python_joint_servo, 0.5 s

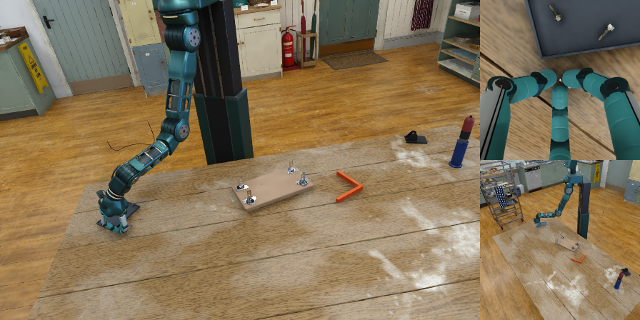R joints 8 19 70 -33 -55 -131, 548 -123 16, 7 -8 -99, -69 71 -11, 9, tips 0 -13 152, 11 6 152, -11 6 152. Torso joints 715. Base. Camera 1107 736 870, -72 -40 -56, -41 90 -11
arm.servo_j([0.135, 0.334, 1.217, -0.579, -0.954, -2.281])
arm.gripper.move(0.009)
arm.move_thumb(0.000, -0.013, 0.152)
arm.move_index(0.011, 0.006, 0.152)
arm.move_middle(-0.011, 0.006, 0.152)
torso.move(0.715)
base.move(0.000, 0.000, 0.000)

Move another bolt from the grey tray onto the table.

arm.servo_j([0.126, 0.319, 1.280, -0.566, -0.999, -2.304])
arm.gripper.move(0.010)
arm.move_thumb(0.000, -0.014, 0.152)
arm.move_index(0.012, 0.007, 0.152)
arm.move_middle(-0.012, 0.007, 0.152)
